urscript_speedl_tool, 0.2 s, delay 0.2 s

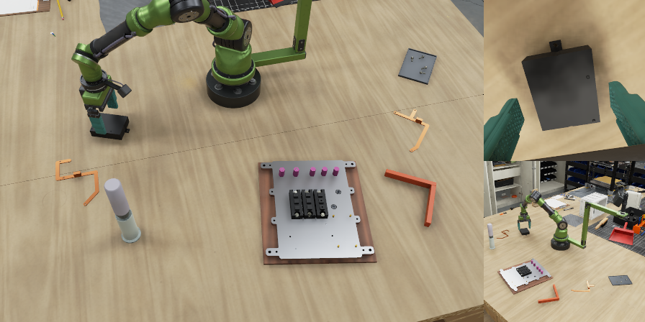R -381 981 905, 0 100 0, -17 0 -99, 90. Camera 1033, 0 79 61, 100 0 0

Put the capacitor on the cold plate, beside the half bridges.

speedl(in_tool([-0.001, 0.001, 0.020, 0.00, 0.00, 0.00]), a=5)
rq_move(11)
